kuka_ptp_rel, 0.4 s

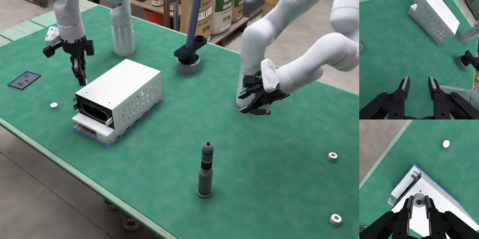R joints 32 33 3 82 -3 64 -73, 508 -67 199, 0 2 -100, -71 -70 -2, 24. L joints -85 34 -49 113 -8 69 85, 306 425 200, 1 -66 -76, -70 -55 46, 38. Camera 1077 749 826, -61 -45 -65, -60 80 1

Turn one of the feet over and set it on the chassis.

R: PTP_REL {A1 0.20, A2 0.11, A3 0.09, A4 -0.11, A5 0.36, A6 0.28, A7 0.10}
R: GRIP(0.0)
L: PTP_REL {A1 -5.44, A2 -2.63, A3 3.99, A4 -0.49, A5 8.57, A6 -2.66, A7 5.36}
